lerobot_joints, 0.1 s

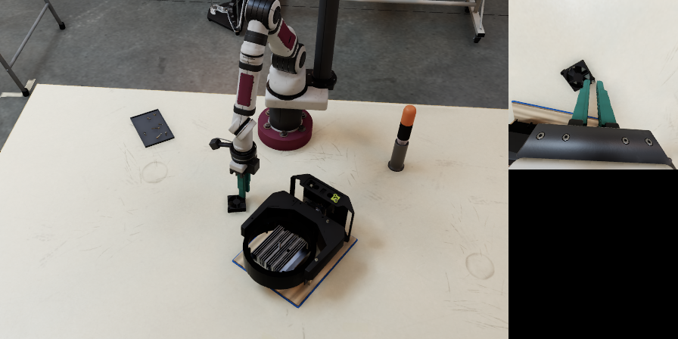R joints 19 31 130 -5 22 -91, 282 -98 35, 0 0 -100, -91 41 0, 12. Camera 1338 30 1267, -68 -6 -73, -9 100 0
{"j1.pos": 19.4, "j2.pos": 30.7, "j3.pos": 130.2, "j4.pos": -5.1, "j5.pos": 22.1, "j6.pos": -91.4, "grip.pos": 15}

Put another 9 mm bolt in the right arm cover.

{"j1.pos": 19.5, "j2.pos": 31.6, "j3.pos": 130.2, "j4.pos": -5.0, "j5.pos": 20.8, "j6.pos": -90.9, "grip.pos": 15}
